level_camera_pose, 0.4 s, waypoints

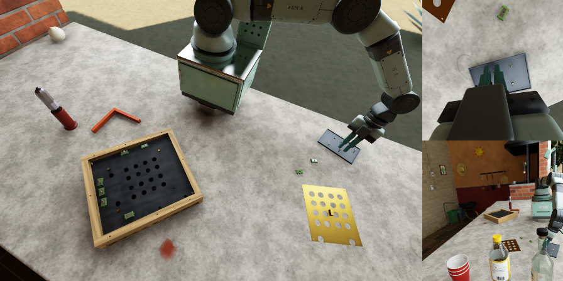R 564 605 386, -26 94 -23, -66 0 75, 11. Camera 644, 5 84 54, 100 -6 0
R641651347474594477434500575011

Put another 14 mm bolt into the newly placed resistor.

R641657346474594477435501576011
